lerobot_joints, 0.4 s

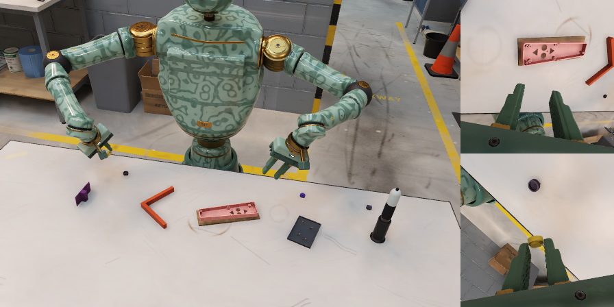R joints 84 59 -96 101 142 -118 23, 359 -314 862, -53 5 -84, 71 -51 -48, 19. L joints 63 70 -57 111 127 -91 72, 438 278 936, 0 -45 -89, 15 -88 45, 34. Torso joints 297. Base. Camera 1409 266 1739, -79 -10 -61, -16 99 5
{"right_j1.pos": 84.2, "right_j2.pos": 59.1, "right_j3.pos": -96.2, "right_j4.pos": 101.2, "right_j5.pos": 142.2, "right_j6.pos": -117.5, "right_j7.pos": 22.8, "right_grip.pos": 17, "left_j1.pos": 62.7, "left_j2.pos": 69.6, "left_j3.pos": -56.9, "left_j4.pos": 111.4, "left_j5.pos": 127.1, "left_j6.pos": -91.4, "left_j7.pos": 71.6, "left_grip.pos": 31, "t1.pos": 297.5, "forward.pos": 0.0, "left.pos": 0.0, "turn_left.pos": 0.0}

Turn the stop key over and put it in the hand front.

{"right_j1.pos": 77.1, "right_j2.pos": 53.6, "right_j3.pos": -86.4, "right_j4.pos": 99.9, "right_j5.pos": 145.8, "right_j6.pos": -103.9, "right_j7.pos": 8.8, "right_grip.pos": 14, "left_j1.pos": 58.1, "left_j2.pos": 68.6, "left_j3.pos": -55.2, "left_j4.pos": 111.9, "left_j5.pos": 129.6, "left_j6.pos": -81.6, "left_j7.pos": 68.5, "left_grip.pos": 31, "t1.pos": 297.4, "forward.pos": 0.0, "left.pos": 0.0, "turn_left.pos": 0.0}
